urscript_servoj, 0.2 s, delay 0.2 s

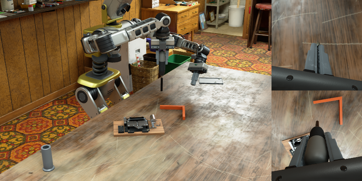R joints 108 38 -85 91 -73 104 -65, 452 -167 286, -3 3 -100, 86 51 -1, 32. L joints 54 47 -57 88 -81 73 -82, 483 159 68, 1 -62 -78, -93 28 -23, 2. Torso joints 345. Base. Camera 1278 -1694 853, -50 78 -38, 84 53 -2
servoj([1.8807, 0.6661, -1.4896, 1.5867, -1.2683, 1.8224, -1.1347]) # right
rq_move(180) # right
servoj([0.9352, 0.8237, -0.9863, 1.5373, -1.4153, 1.2751, -1.4331]) # left
rq_move(251) # left
set_torso([0.345])
set_base([0.000, 0.000, 0.0000])

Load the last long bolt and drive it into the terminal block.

servoj([1.9293, 0.5877, -1.5246, 1.5291, -1.2147, 1.8136, -1.3997]) # right
rq_move(255) # right
servoj([0.8308, 0.6839, -0.9489, 1.5762, -1.3292, 1.0817, -1.2834]) # left
rq_move(255) # left
set_torso([0.346])
set_base([0.000, 0.000, 0.0001])
